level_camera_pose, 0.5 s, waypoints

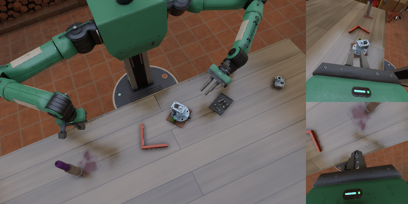R -405 872 345, 0 100 -1, -98 -1 -18, 11. L 161 906 517, -70 50 -51, -59 0 81, 18. Camera 1062, -8 88 46, 100 9 0
R399718336500600499402499482011 L540727379430550449441500581018

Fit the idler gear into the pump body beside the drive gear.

R443716351500600500408500462000 L540727379430549449441499581018
